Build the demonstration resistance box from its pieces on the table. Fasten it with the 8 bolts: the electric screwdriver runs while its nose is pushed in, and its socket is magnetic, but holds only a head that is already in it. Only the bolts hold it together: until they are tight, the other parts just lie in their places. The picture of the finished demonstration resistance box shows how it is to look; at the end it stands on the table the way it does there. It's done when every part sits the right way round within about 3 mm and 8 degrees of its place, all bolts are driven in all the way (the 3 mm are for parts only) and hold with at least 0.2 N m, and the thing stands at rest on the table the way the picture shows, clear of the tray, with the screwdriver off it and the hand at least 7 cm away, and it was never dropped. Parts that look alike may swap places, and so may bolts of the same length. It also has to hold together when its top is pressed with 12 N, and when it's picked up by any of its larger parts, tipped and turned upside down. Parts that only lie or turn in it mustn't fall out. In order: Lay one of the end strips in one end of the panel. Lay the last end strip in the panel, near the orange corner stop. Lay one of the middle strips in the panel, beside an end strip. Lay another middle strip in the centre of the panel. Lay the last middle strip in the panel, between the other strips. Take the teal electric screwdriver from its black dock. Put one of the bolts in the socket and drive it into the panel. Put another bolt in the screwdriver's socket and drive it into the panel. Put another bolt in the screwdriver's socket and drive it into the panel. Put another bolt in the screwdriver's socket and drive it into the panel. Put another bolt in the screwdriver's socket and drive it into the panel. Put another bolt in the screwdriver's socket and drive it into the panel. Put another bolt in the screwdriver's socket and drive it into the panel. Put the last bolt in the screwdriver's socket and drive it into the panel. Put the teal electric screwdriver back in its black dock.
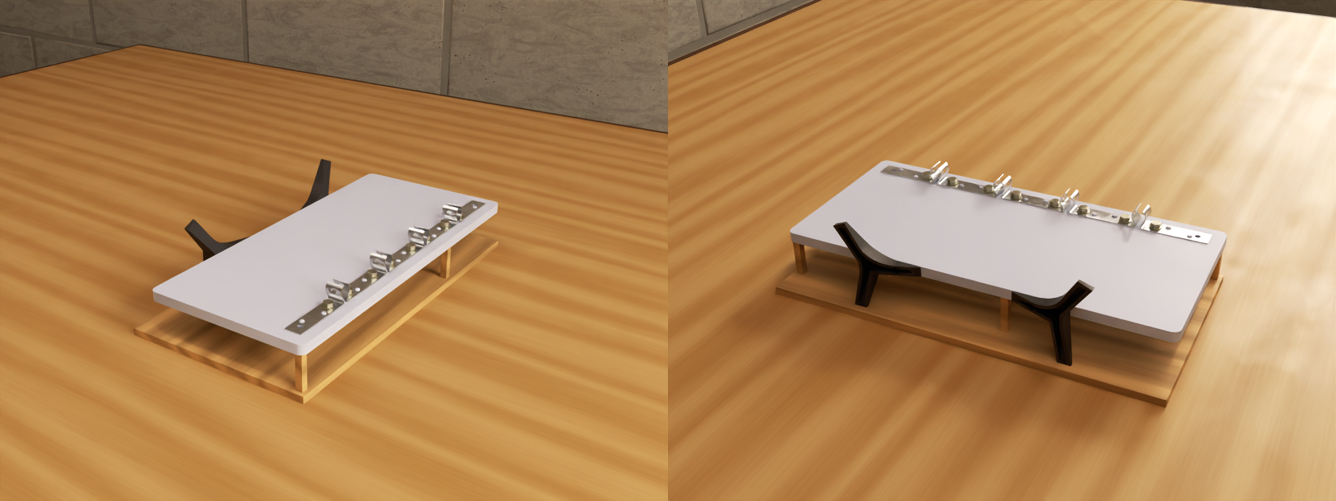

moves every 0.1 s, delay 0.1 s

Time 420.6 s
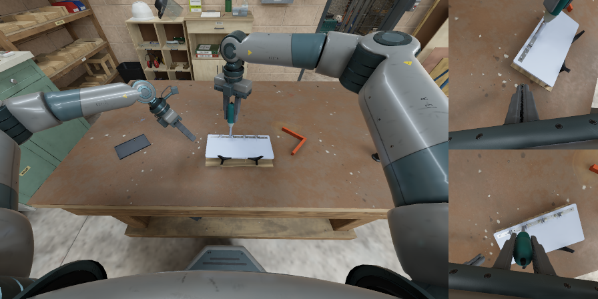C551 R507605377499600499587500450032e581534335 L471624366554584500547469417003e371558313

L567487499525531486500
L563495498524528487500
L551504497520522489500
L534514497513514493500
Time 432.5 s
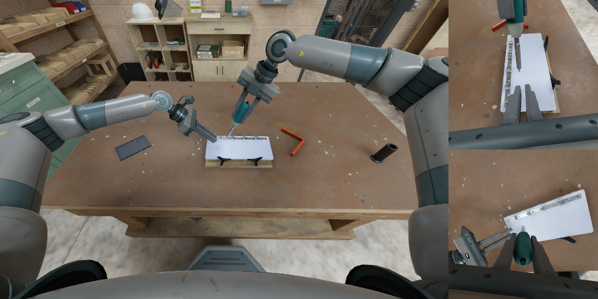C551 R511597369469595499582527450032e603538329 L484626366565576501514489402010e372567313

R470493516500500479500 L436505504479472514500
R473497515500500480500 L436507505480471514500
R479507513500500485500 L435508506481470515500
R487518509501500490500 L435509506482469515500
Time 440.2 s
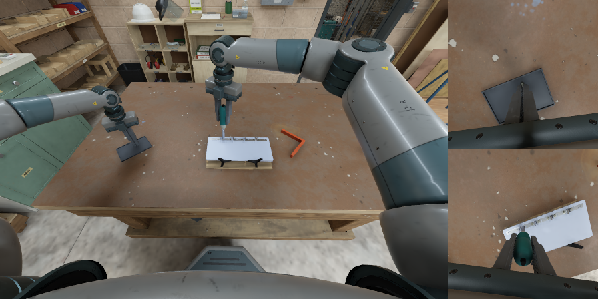C551 R498609377500600499587500450032e574538337 L387647376500600500590500544003e358555300

hold
hold
hold
hold
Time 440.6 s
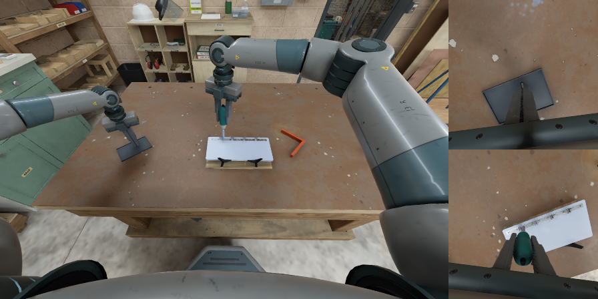C551 R498609377500600499587500450032e574538337 L387647376500600500590500544003e358555300

hold
hold
hold
hold
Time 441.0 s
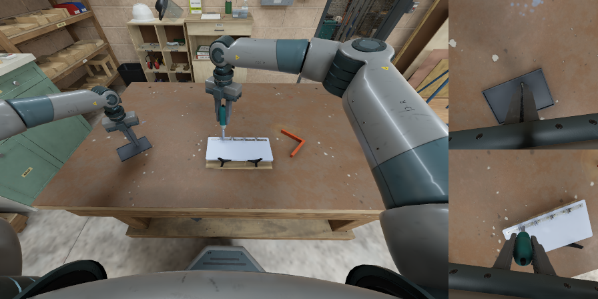C551 R498609377500600499587500450032e574538337 L387647376500600500590500544003e358555300

hold
hold
hold
hold
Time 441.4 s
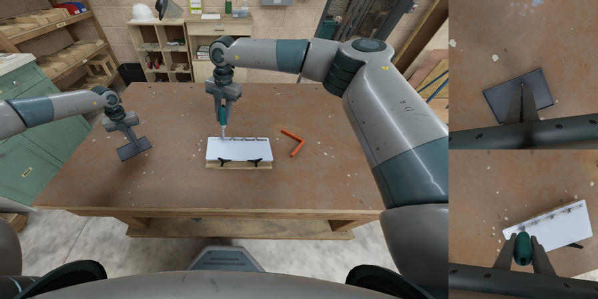C551 R498609377500600499587500450032e574538337 L387647376500600500590500544003e358555300

hold
R501503499 L501496499
L502490498
R501505499 L509483497500504499500
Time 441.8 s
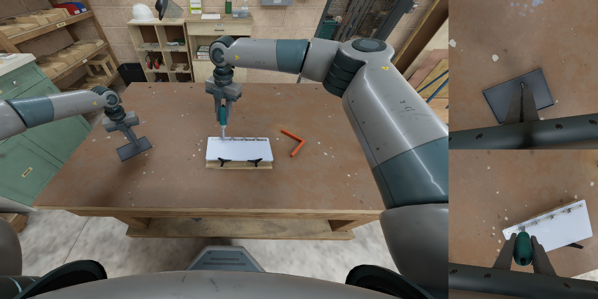C551 R498609377500600499587500450032e574538337 L387647376500600499590500544003e358555300

R501506498 L519478495500509497500
L534480493501518493500
L547484492501526490500
L557488491503532488500
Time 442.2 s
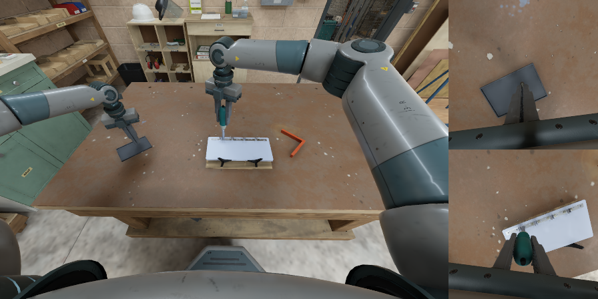C551 R498610377500600499587500450032e574538337 L394641374505600500595496531003e357553299

R501504499 L563489489504535486500
L566488488506536485500e505504506
L567487488507536485500
L567487489509535485500
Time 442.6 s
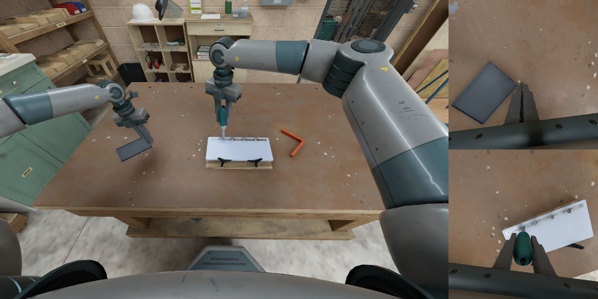C551 R498611377500600499587500450032e574538337 L416637371520598500597480490003e359554300

L567489489510535485500
L566489488512534485500
L567488488513534485500
L566488488515533485500e510511511
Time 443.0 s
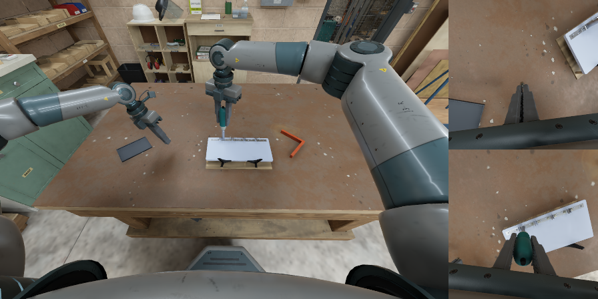C551 R498611377500600499587500451032e574539337 L439634368537593500580469448003e361559303

L565488487516532485500
L565488487518532486500
L567487487519531485500
L568489488520530485500
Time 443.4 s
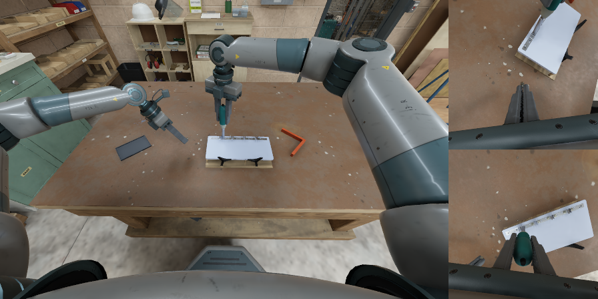C551 R498608377500600499587500450032e574537337 L461627364552585501547472416003e365560307

L568489489521529485500
L562492492521526486500
L554498493519522488500e520521512
L538507494514516491500
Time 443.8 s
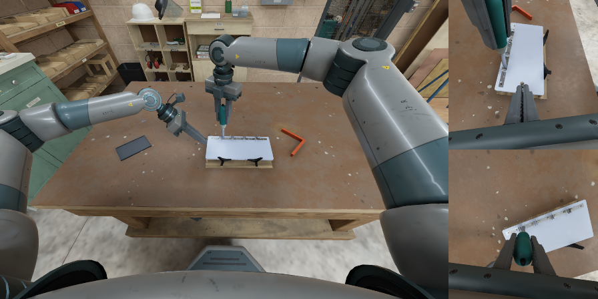C551 R498609377500600499587500450032e574537337 L483625361565576500512490401003e371568312

L523516495509510494500
L510521497
L503520498502501499500
L501514499
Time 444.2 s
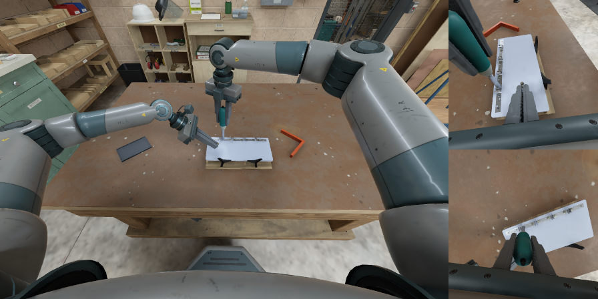C551 R498611377500600499587500450032e574538337 L491633360571571500500500400003e374576313

L501510499
L501507499
L501506499
hold
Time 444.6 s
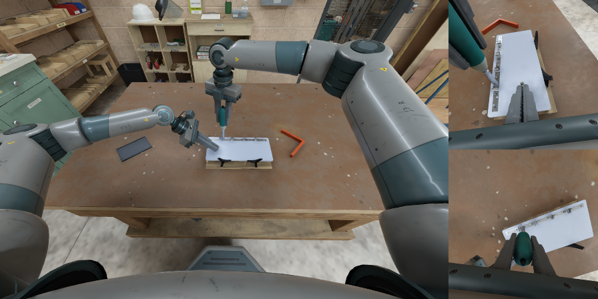C551 R498610377500600499587500450032e573538337 L491635360571571500500501400003e374577312

hold
hold
hold
hold
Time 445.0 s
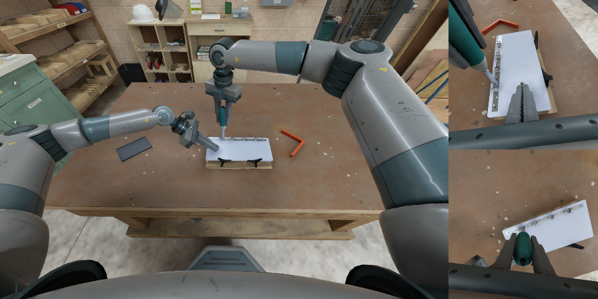C551 R498610377500600499587500450032e573538337 L491635360571571500500501400003e374577313

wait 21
R501503499
R501501499
R501498499
R501496499
R501495499
R501493499
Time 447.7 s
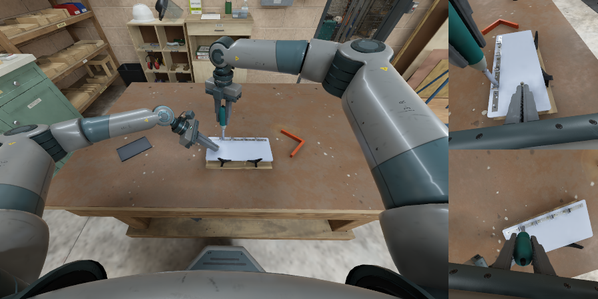C551 R498610377500600499587500450032e574538337 L491635360571570500500501400003e374577312

R501490499
R501486499
R501484498500500501500
R503478496500500503500
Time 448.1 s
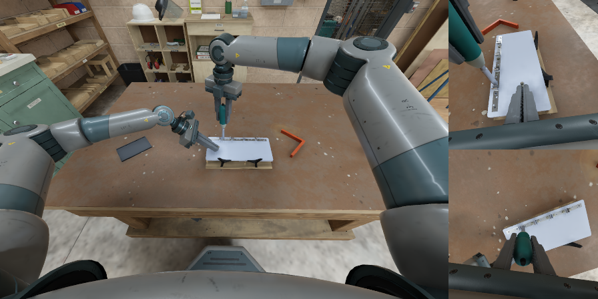C551 R498607377500600499587500450032e574536336 L491635360571571500500501400003e374577312

R506476491500500507500
R511482484500500512500
R515491478500500517500
R518499475500500520500
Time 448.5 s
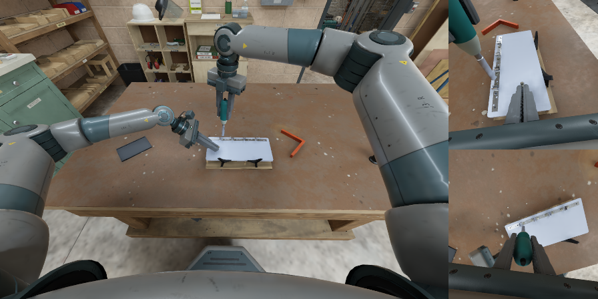C551 R500600373490600499586508450032e586535334 L492635360571570500500501400003e374577312

R519501474500500521500
R519502473500500521500
R517503474500500520500
R512507477500500517500
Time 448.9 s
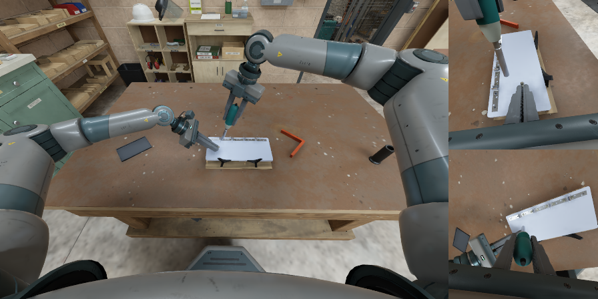C551 R506601365466594500582529450032e608544327 L491635360571571500500501400003e374577312

R505512482499500514500
R499514490
R496512496
hold
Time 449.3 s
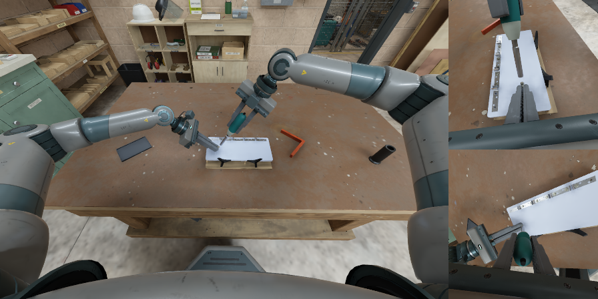C551 R508605359453588499576541450032e616552323 L491635360571571500500501400003e374577312

R498502499
hold
hold
hold
hold
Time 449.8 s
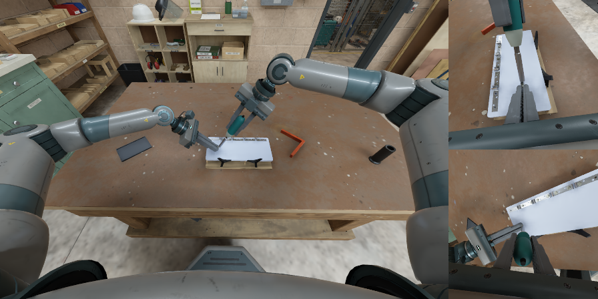C551 R507606359453588499576541450032e616552323 L491635360571571500500501400003e374577312

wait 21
R500500500
R499501500
R498501500
hold
R498502500
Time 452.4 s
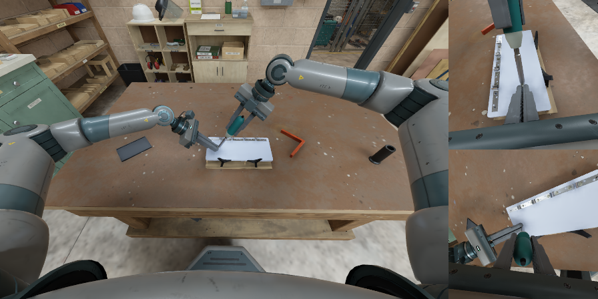C551 R507607360453588499576541450032e615553324 L491635360571571500500501400003e374577312

R497506499
R497507499e497502502
hold
R499502499
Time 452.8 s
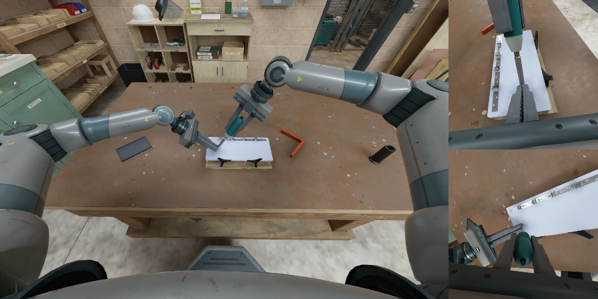C551 R506607360452588499576541450032e615552324 L491635360571571500500501400003e374577313

R500500499
R500499499500500500500
hold
R500500499
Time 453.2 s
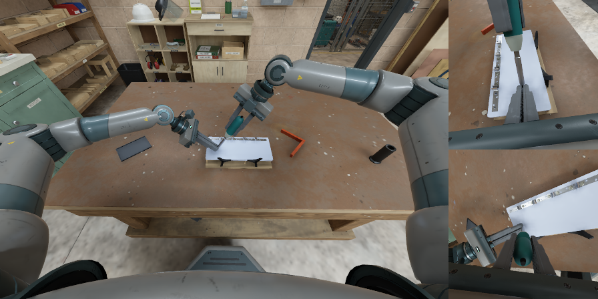C551 R506607360452588499576541450032e615552324 L491635360571571500500501400003e374577312

hold
hold
hold
hold
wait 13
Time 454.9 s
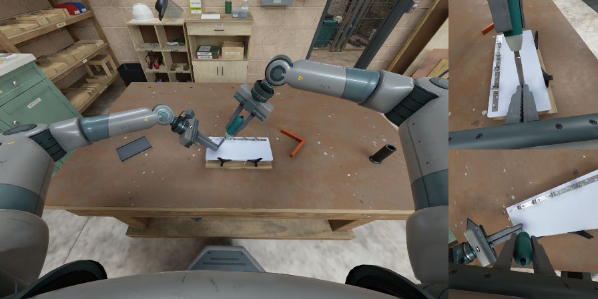C551 R506607360452588500576541450032e615552324 L491635360571571500500501400003e374577312

hold
hold
hold
hold
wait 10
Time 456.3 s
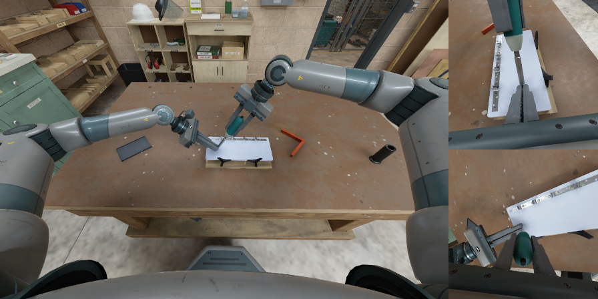C551 R506607360452588500576541450032e615552324 L491635360571571500500501400003e374577312

hold
hold
hold
hold
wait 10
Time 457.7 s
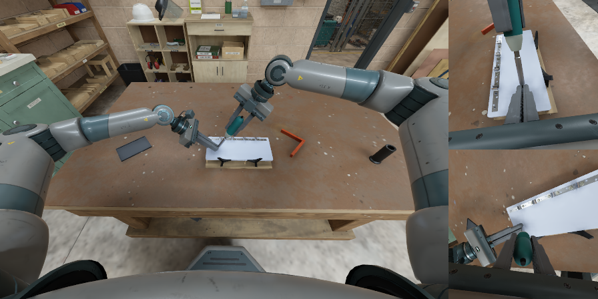C551 R506607360452588500576541450032e615552324 L491635360571571500500501400003e374577312

hold
hold
hold
hold
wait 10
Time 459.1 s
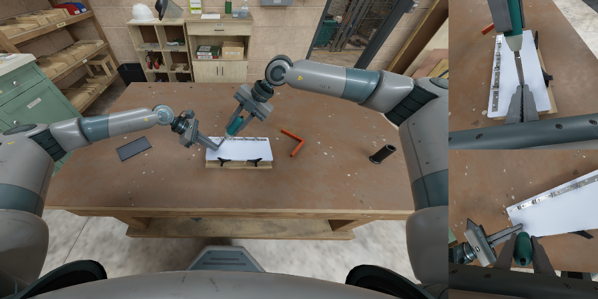C551 R506607360452588500576541450032e615552324 L491635360571571500500501400003e374577312

hold
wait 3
L501504499500500500515
L501504499500500500507
R500498499
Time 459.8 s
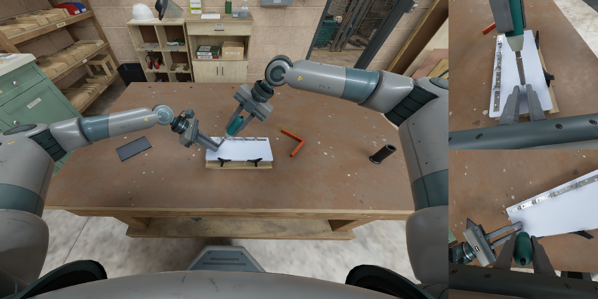C551 R506608360452588499576541450032e615552324 L491635360571570500500501400011e374577312

hold
L500504499
hold
R501497500
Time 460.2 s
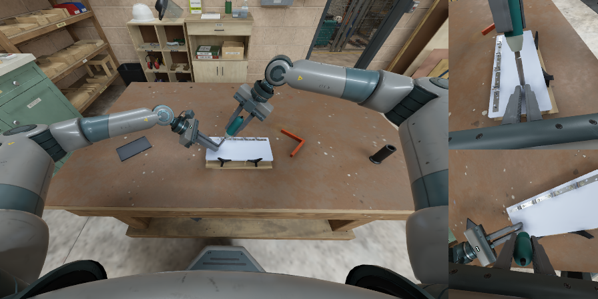C551 R506607360452588499576541450032e615552324 L491635360571570500500501400009e374577312

R503493500
R504486502500500498500
R504479506500500495500
R497478512500500489500
